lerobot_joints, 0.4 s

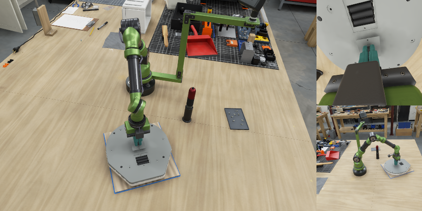R joints -1 33 14 97 -26 60 -24, 439 92 71, 0 0 -100, 46 -89 0, 7. Camera 1027 251 896, -71 -10 -70, -18 98 5
{"j1.pos": -1.1, "j2.pos": 33.2, "j3.pos": 14.3, "j4.pos": 96.7, "j5.pos": -26.1, "j6.pos": 59.9, "j7.pos": -23.9, "grip.pos": 7}

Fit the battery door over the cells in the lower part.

{"j1.pos": -4.9, "j2.pos": 40.7, "j3.pos": 13.4, "j4.pos": 80.2, "j5.pos": -29.7, "j6.pos": 70.7, "j7.pos": -26.6, "grip.pos": 0}
